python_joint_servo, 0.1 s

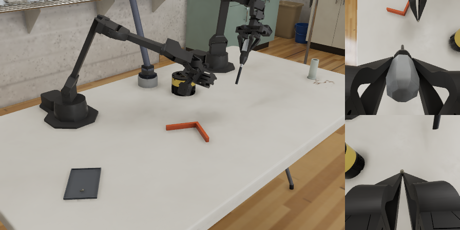R joints 42 26 83 43 49 107, 402 -18 117, -2 67 -75, 100 4 0, 2. L joints 30 13 74 21 72 -73, 452 159 248, 13 -48 -87, -97 13 -22, 33. Camera 1310 -1138 703, -63 63 -45, 70 71 2
right.servo_j([0.739, 0.461, 1.454, 0.742, 0.854, 1.873])
right.gripper.move(0.002)
left.servo_j([0.530, 0.220, 1.294, 0.371, 1.259, -1.273])
left.gripper.move(0.033)

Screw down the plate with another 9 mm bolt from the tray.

right.servo_j([0.740, 0.457, 1.459, 0.742, 0.852, 1.873])
right.gripper.move(0.000)
left.servo_j([0.599, 0.195, 1.341, 0.400, 1.217, -1.347])
left.gripper.move(0.029)
